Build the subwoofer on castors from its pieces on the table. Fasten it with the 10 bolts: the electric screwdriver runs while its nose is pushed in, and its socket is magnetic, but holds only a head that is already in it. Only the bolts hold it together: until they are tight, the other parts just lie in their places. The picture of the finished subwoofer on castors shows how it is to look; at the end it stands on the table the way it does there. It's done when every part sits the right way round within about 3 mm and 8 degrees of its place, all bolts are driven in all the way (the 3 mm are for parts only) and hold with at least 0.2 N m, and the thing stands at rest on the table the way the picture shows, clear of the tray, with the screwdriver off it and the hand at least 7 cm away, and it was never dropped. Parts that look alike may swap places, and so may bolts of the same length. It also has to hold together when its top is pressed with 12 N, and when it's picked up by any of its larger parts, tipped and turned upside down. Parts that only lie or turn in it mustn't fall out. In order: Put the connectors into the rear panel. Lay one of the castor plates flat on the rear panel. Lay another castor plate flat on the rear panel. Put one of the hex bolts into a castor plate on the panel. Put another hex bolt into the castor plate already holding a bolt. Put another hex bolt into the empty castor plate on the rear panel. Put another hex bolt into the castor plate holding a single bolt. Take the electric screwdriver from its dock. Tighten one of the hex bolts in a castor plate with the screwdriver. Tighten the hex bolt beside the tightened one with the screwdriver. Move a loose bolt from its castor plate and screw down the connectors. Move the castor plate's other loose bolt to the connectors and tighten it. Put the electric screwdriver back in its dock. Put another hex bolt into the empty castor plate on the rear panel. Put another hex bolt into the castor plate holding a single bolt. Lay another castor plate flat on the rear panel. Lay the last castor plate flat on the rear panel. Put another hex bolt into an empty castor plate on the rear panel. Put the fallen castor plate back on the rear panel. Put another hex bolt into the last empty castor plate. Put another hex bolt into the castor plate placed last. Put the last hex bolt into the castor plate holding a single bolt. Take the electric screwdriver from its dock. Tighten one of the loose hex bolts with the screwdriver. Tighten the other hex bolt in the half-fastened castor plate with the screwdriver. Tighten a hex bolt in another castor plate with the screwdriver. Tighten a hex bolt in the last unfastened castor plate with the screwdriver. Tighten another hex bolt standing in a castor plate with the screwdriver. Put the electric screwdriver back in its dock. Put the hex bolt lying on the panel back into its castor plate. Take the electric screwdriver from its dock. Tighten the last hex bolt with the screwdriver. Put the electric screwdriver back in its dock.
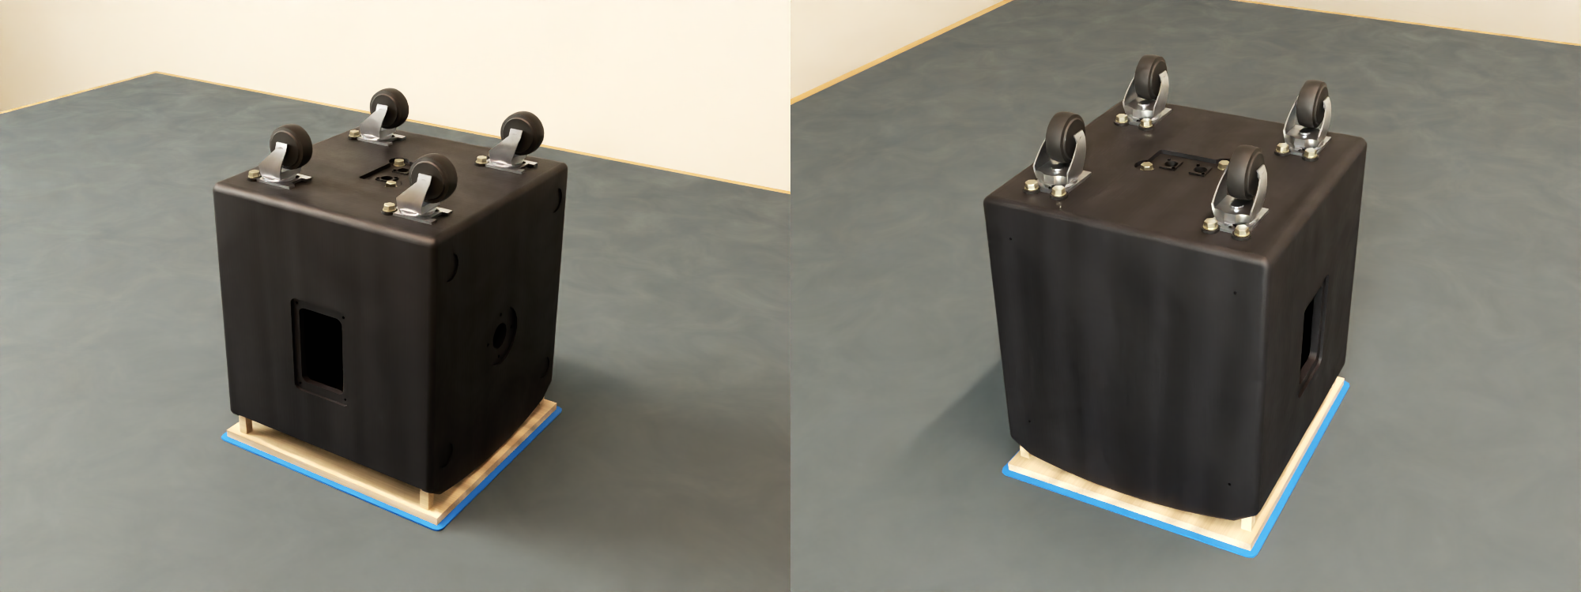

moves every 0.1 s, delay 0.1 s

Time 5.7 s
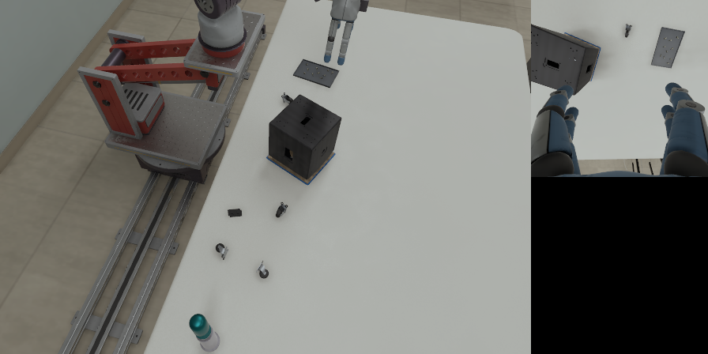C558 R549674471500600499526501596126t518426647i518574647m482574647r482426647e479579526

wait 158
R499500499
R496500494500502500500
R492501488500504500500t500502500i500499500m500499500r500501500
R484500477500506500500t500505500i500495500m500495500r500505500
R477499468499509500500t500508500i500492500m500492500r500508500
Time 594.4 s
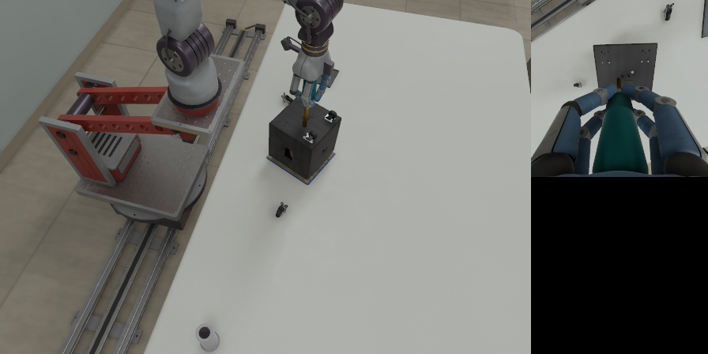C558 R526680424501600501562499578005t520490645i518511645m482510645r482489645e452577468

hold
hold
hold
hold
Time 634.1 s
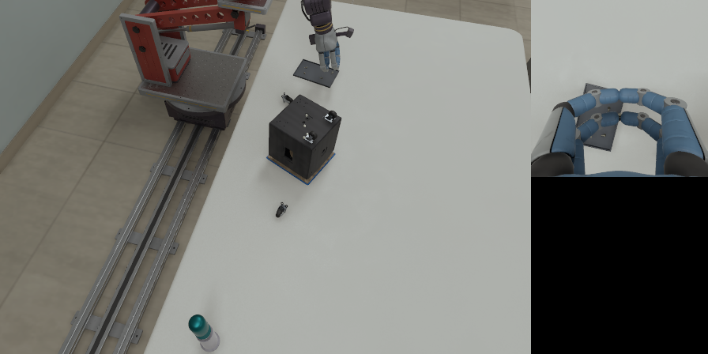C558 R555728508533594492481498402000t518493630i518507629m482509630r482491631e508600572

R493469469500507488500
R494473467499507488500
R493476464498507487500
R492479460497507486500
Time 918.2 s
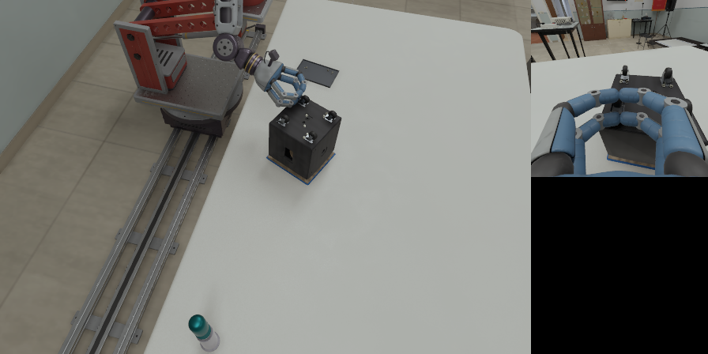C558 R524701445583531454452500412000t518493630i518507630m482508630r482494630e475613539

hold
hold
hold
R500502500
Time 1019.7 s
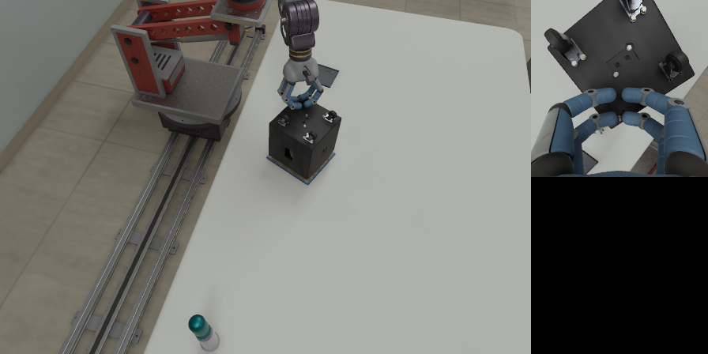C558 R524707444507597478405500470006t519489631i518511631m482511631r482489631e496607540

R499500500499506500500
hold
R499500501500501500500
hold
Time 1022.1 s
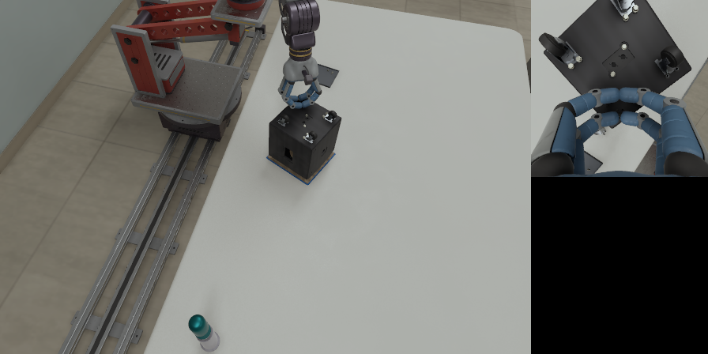C558 R523707444505597478403500476000t519493630i518507631m482509631r482491631e497607540

Rm500498499
hold
hold
hold
hold
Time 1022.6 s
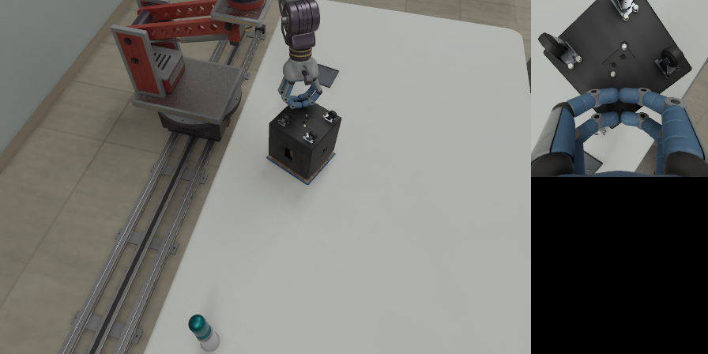C558 R523707444505597478403500476000t519493630i518507630m482509631r482491631e497607540

hold
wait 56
R500499500t500501500i500498499m500496498r500504498
R500496500t500502499i500497498m500495497
R500491499r500505497
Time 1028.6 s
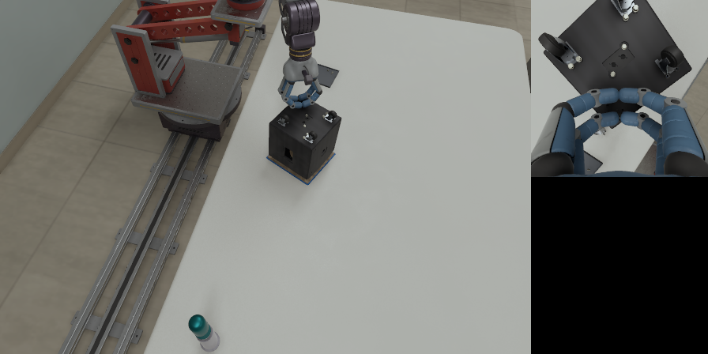C558 R523707444505597478403500476000t519493630i518507630m482509631r482491631e497607540

R499485499499498500500
R499482497499494500500
R499479496498487499500
R499480493498480498500
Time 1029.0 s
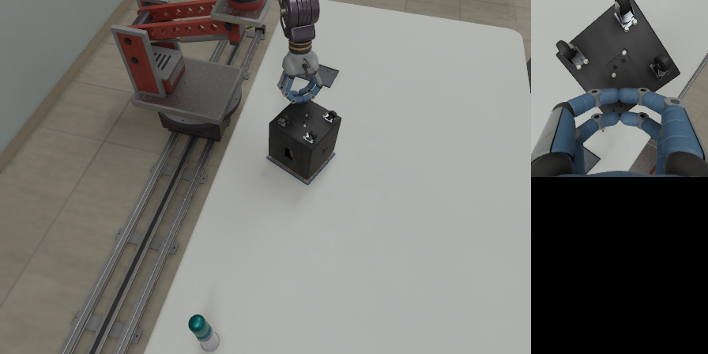C558 R523701443507597477405500470000t519493629i518506629m482509630r482491630e496605542

R496481491496474498500
R495487488495471497500
R494491487495472496500
R493496488494476495500
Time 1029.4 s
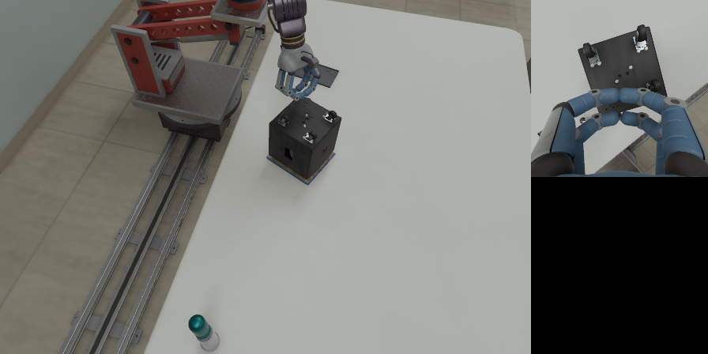C558 R522694439519595476422500437000t519493629i518506629m482509630r482491630e492605542

R492498490493483494500
R492499492492490492500
R494499493491496490500
R493498494490499488500
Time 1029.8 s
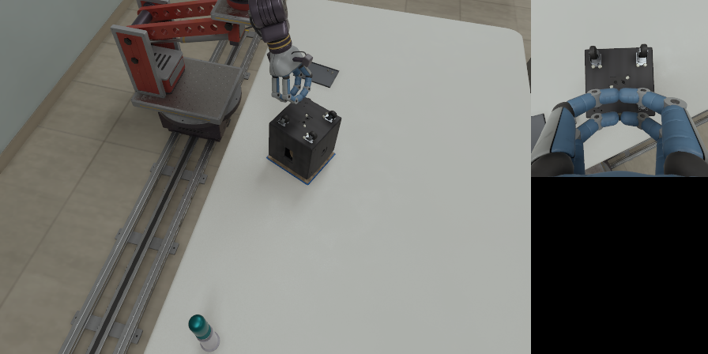C558 R520693435534590473438499422000t519493629i518506629m482509630r482491630e487605540

R493499495490500488500
R493500495490500488500
R494502496490500488500
R494503497491500488500
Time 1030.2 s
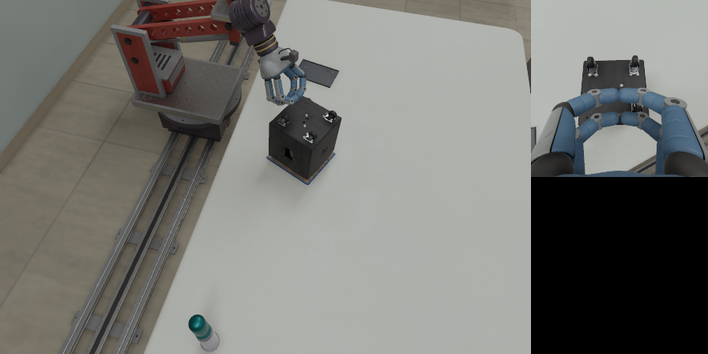C558 R517692432548578461438499422000t519493629i518506629m482509630r482491630e482603542

R494504498491500489500
R495504498491500489500
R494505498491500488500
R494506498490500488500
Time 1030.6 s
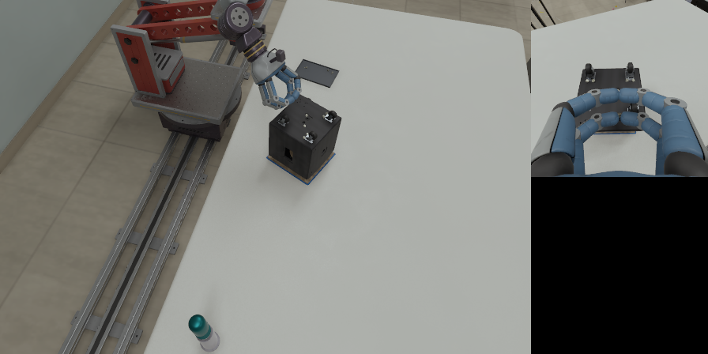C558 R516693431560564452438499422000t519493629i518506629m482509630r482491630e477603542

R494506498490500488500
R495506498490500488500
R495507498490500488500
R495506498490500489500
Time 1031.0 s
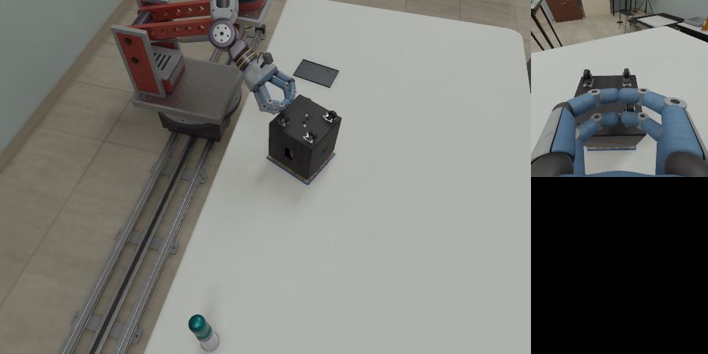C558 R514695430570545444438500422000t519493629i518506629m482509630r482491630e473606538

R495505499491500490500
R496504499494500492500
R498503499496500494500
R499501499497500497500
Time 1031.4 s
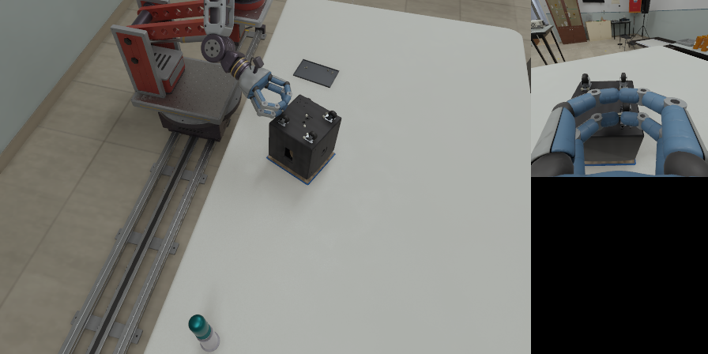C558 R512697429574530440438500422000t519493629i518506629m482509630r482491630e470611534

R500501500
R500500500
hold
hold
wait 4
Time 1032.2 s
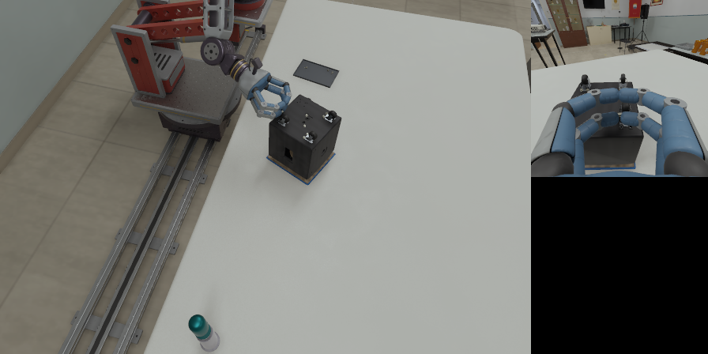C558 R512697429575527440437499422000t519493629i518506629m482509630r482491630e470612533

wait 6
Ri500498499m500496498r500504498
R499503500t500500499
R498506500t499500500i500499500m500497499r500503499
R498508500t500500501
R499507501
R499506500i500499500r500502499
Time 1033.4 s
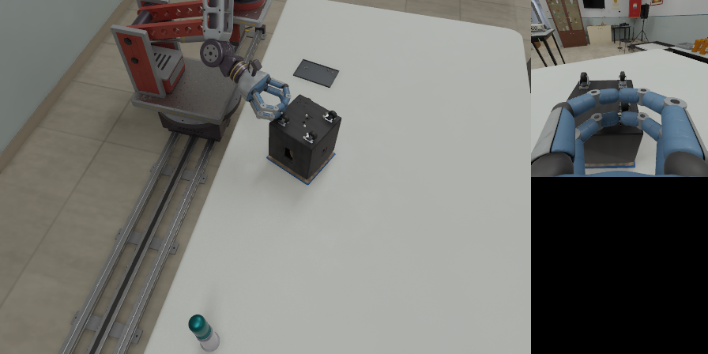C558 R511699429575527440437499422000t518493630i518507630m482509631r482491631e470614532

R500504500m500498499
R500502500
Rt500500499i500500499
hold
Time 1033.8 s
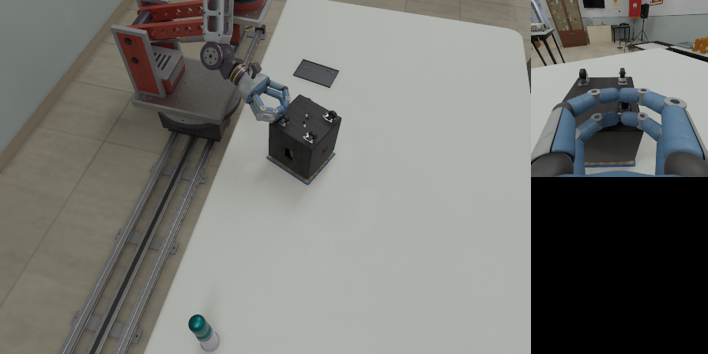C558 R511701429575527440437499422000t519493630i518507630m482509631r482491631e469615531

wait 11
R500501499
R500502499
R501503499
R501502500
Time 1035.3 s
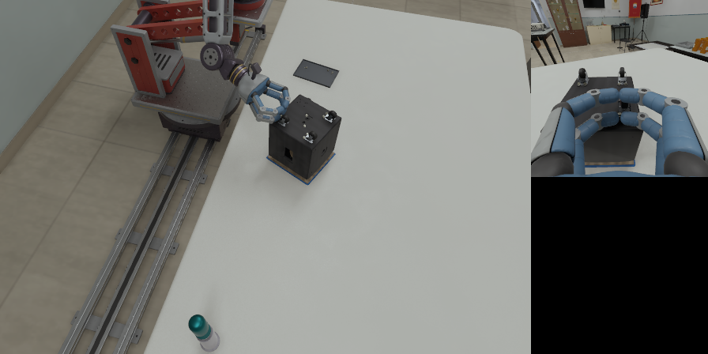C558 R511701429575527440437499422000t519493630i518507630m482509631r482491631e469615531

hold
hold
hold
hold
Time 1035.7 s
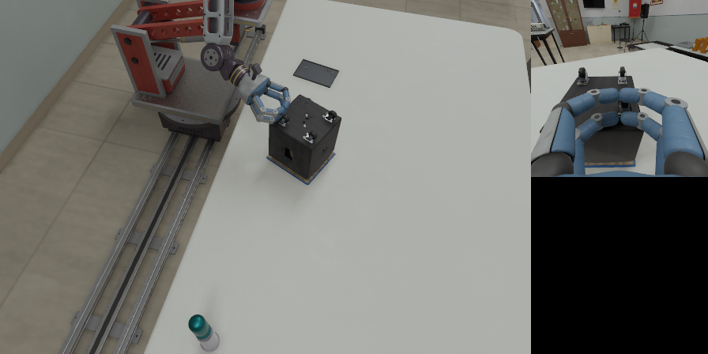C558 R511702429575527440437499422000t519493630i518507630m482509631r482491631e469615531

hold
hold
hold
hold
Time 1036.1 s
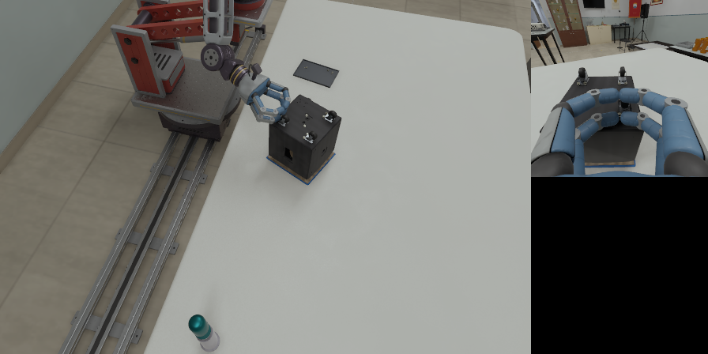C558 R511702429575527440437499422000t519493630i518507630m482509631r482491631e469615531

hold
hold
hold
hold
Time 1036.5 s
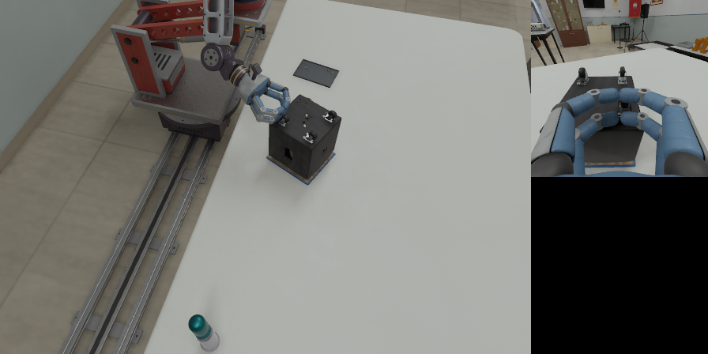C558 R511702429575527440437499422000t519493630i518507630m482509631r482491631e469615531

hold
R500501500
hold
hold
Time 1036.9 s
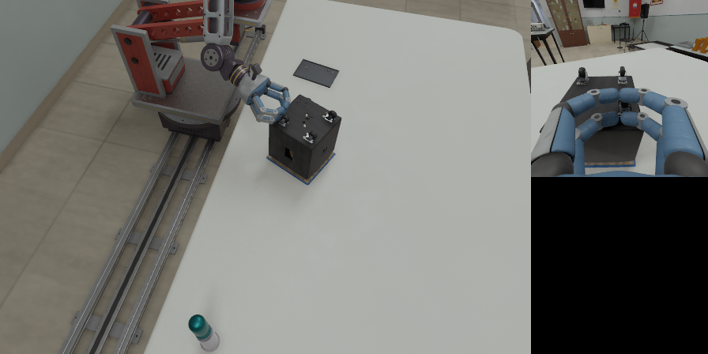C558 R511702429575527440437499422000t519493630i518507630m482509631r482491631e469615531

hold
hold
hold
hold
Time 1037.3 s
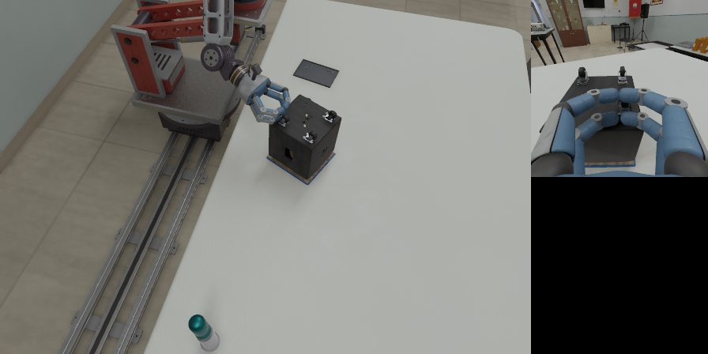C558 R511702429575527440437499422000t519493630i518507630m482509631r482491631e469615530

hold
hold
hold
hold
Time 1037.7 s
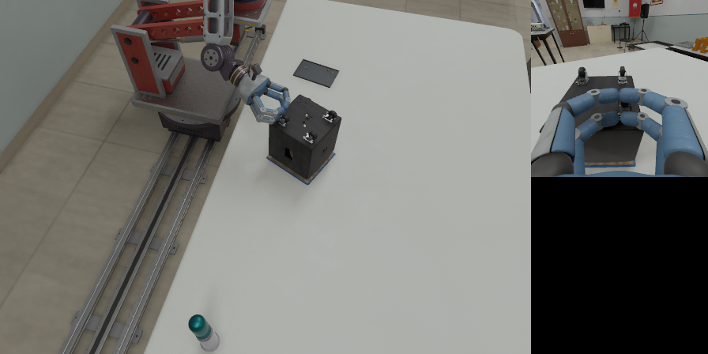C558 R511702429575527440437499422000t519493630i518507629m482509631r482491631e469615530

hold
hold
hold
R500501500
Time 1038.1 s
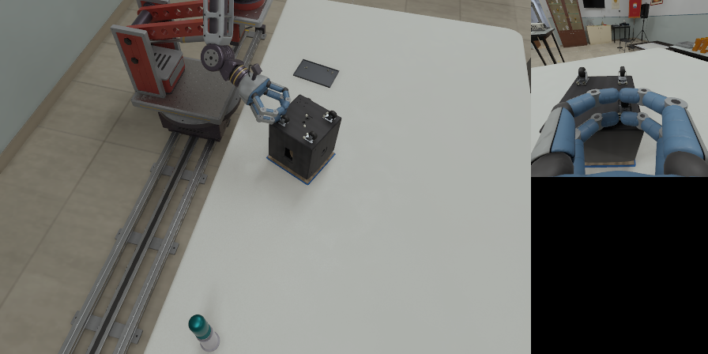C558 R511702429575527440437499422000t519493630i518507629m482509631r482491631e469615530

hold
hold
hold
hold
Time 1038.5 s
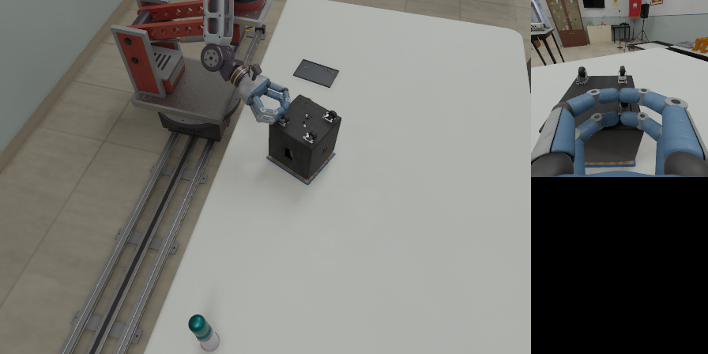C558 R511702429575527440437499422000t519493630i518507629m482509631r482491631e469615530

hold
hold
hold
hold
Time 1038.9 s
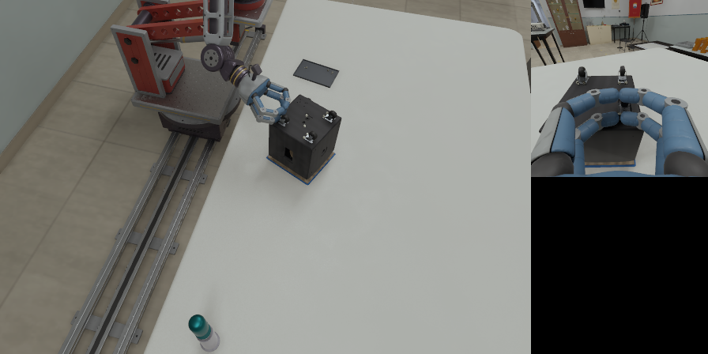C558 R511702429575527440437499422000t519493630i518507629m482509631r482491631e469615530

hold
hold
hold
hold
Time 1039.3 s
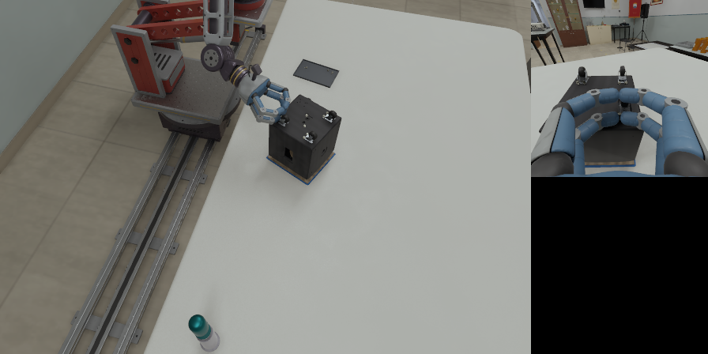C558 R511702429575527440437499422000t519493630i518507629m482509631r482491631e469615530

hold
hold
hold
hold
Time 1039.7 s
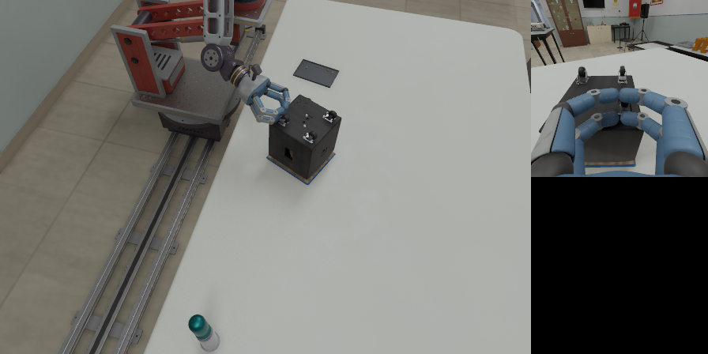C558 R511702429575527440437499422000t519493630i518507629m482509631r482491631e469615530

hold
R499500500
hold
hold
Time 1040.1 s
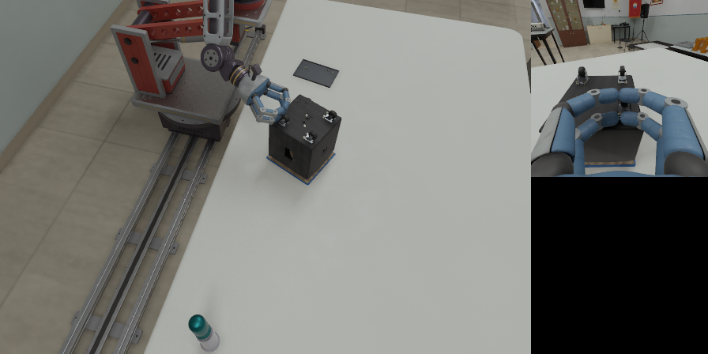C558 R511702429575527440437499422000t519493630i518507629m482509631r482491631e469615530

Rr500501499
Rt500498501i500502501m500500499r500500499
Rt500497501i500503501m500502500r500498500
Rt500497501i500504501
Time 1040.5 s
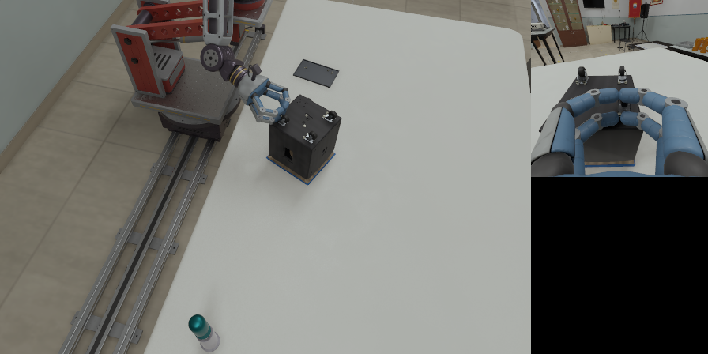C558 R511702429575527440437499422000t519492630i518508630m482509630r482491630e469615530

hold
Rt500499500
Rm500501500
hold
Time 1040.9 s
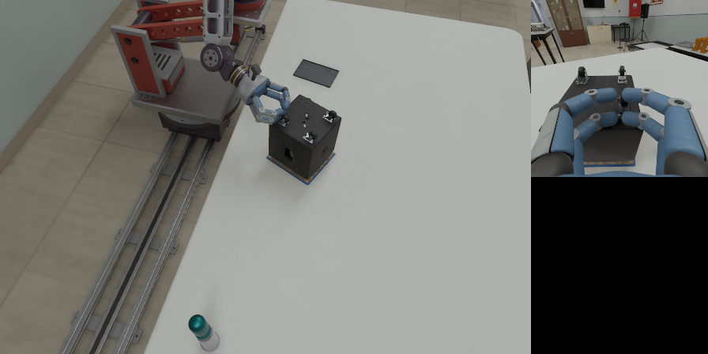C558 R511702429575527440437499422006t519489630i518511630m482510631r482490631e469615530

hold
hold
hold
hold
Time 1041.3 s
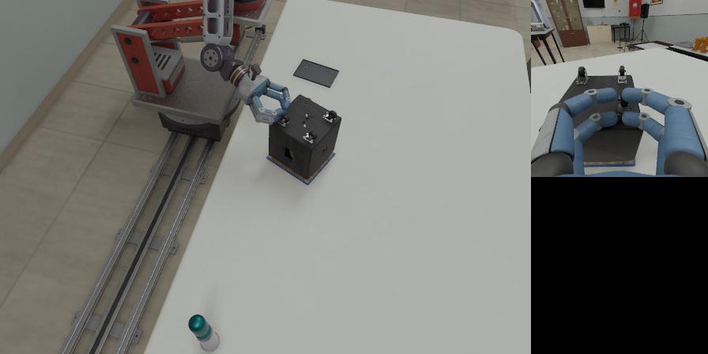C558 R511702429575527440437499422006t519489630i518511630m482511630r482489631e469615530

hold
hold
hold
hold
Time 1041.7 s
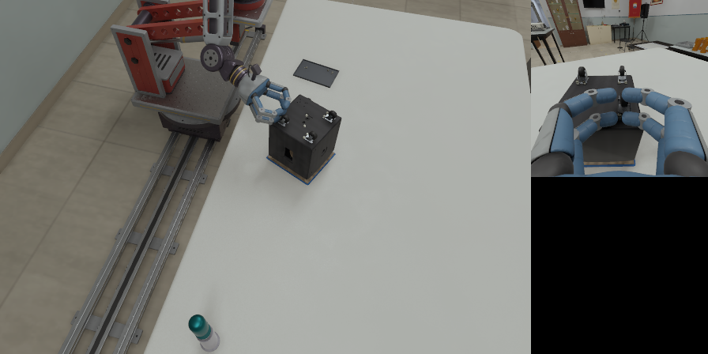C558 R511702429575527440437499422006t519489630i518511630m482511630r482489631e469615530

hold
hold
hold
hold
